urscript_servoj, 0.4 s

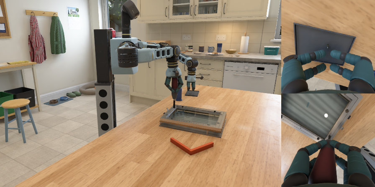R joints 121 89 -119 137 -92 87 40, 348 -303 156, 9 1 -100, -99 -14 -9, 6, tips 19 -10 129, 19 12 128, -19 9 128, -19 -11 129. L joints 85 28 -105 77 90 -72 134, 531 137 22, -1 0 -100, -10 -100 0, 8, tips 19 12 109, 19 -12 109, -19 -12 109, -19 12 109. Torso joints 638. Base. Camera 198 -1501 485, -4 96 -28, 100 3 -1
servoj([2.1113, 1.5534, -2.0777, 2.3927, -1.6002, 1.5244, 0.6969]) # right
rq_move(242) # right
set_thumb([0.019, -0.010, 0.129]) # right
set_index([0.019, 0.012, 0.128]) # right
set_middle([-0.019, 0.009, 0.128]) # right
set_ring([-0.019, -0.011, 0.129]) # right
servoj([1.4858, 0.4872, -1.8375, 1.3477, 1.5690, -1.2595, 2.3387]) # left
rq_move(236) # left
set_thumb([0.019, 0.012, 0.109]) # left
set_index([0.019, -0.012, 0.109]) # left
set_middle([-0.019, -0.012, 0.109]) # left
set_ring([-0.019, 0.012, 0.109]) # left
set_torso([0.638])
set_base([0.000, 0.000, 0.0000])

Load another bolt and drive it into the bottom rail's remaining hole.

servoj([2.1010, 1.5564, -2.0869, 2.3885, -1.6078, 1.5089, 0.6915]) # right
rq_move(255) # right
set_thumb([0.018, -0.002, 0.126]) # right
set_index([0.021, -0.008, 0.117]) # right
set_middle([-0.017, -0.004, 0.122]) # right
set_ring([-0.017, 0.010, 0.118]) # right
servoj([1.4856, 0.4847, -1.8370, 1.3439, 1.5701, -1.2608, 2.3372]) # left
rq_move(237) # left
set_index([0.019, -0.012, 0.110]) # left
set_ring([-0.019, 0.011, 0.109]) # left
set_base([0.000, 0.000, -0.0002])
